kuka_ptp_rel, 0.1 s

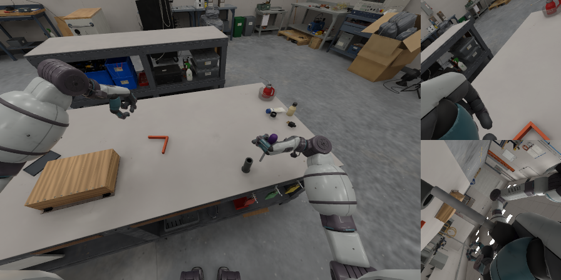R joints 22 26 7 104 120 -81 -160, 604 -205 240, 70 71 6, -71 69 11, 0, tips 48 77 128, 30 51 81, 8 50 80. L joints 49 57 -17 113 58 -80 16, 680 370 295, 0 0 -100, -97 26 0, 1, tips 24 -43 133, 27 -74 135, 9 -54 93. Torso joints 507. Base. Head 0 50. Camera 174 0 713, 64 0 -77, 0 -100 0

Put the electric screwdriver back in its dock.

L: GRIP(1.2)
